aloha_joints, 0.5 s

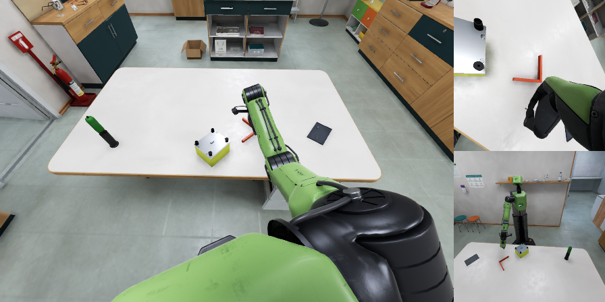R joints 34 18 75 -106 3, 526 -345 902, -57 -9 -82, 79 -33 -51, 0, tips 18 41 106, 19 54 107, 6 44 69, -10 41 62. Torso joints 762. Base. Head -22 56. Camera 116 -27 1505, 52 -21 -83, -38 -93 0
[0.590, 0.316, 1.303, -1.844, 0.051, 0.00, 0.018, 0.041, 0.106, 0.019, 0.054, 0.107, 0.006, 0.044, 0.069, -0.010, 0.041, 0.062, 0.762, 0.000, 0.000, 0.000, -0.385, 0.977]

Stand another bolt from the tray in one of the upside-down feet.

[0.496, 0.258, 1.409, -1.651, -0.166, 0.00, 0.018, 0.042, 0.105, 0.019, 0.053, 0.106, 0.006, 0.044, 0.069, -0.010, 0.041, 0.062, 0.762, 0.000, 0.000, 0.000, -0.385, 0.975]
